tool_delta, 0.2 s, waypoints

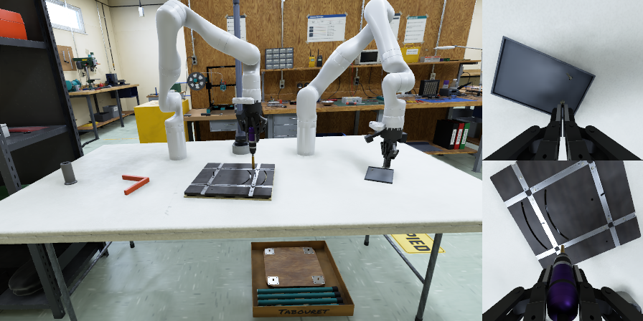R 36 266 1059, -1 100 0, -83 0 56, 31. L 576 385 1017, 0 100 0, 13 0 99, 2. Camera 430, -1 33 94, 100 4 0

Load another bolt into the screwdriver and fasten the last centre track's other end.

R500500493500500500490 L522497469500505499498
